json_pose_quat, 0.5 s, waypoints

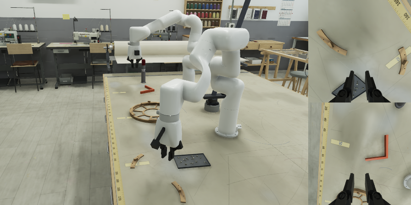R 469 -431 231, 0 0 -100, -97 -25 0, 24. L 486 637 107, 0 0 -100, 70 -71 0, 24. Camera 728 1462 645, -20 -91 -35, -98 21 2
{"right": {"position": [0.469, -0.431, 0.231], "rotation": [0.002, -0.792, 0.611, -0.001], "gripper": 0.024}, "left": {"position": [0.486, 0.637, 0.107], "rotation": [0.000, -0.925, -0.380, 0.002], "gripper": 0.024}}

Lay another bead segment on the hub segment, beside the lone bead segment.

{"left": {"position": [0.459, 0.740, 0.081], "rotation": [0.002, -0.858, -0.514, 0.001]}}
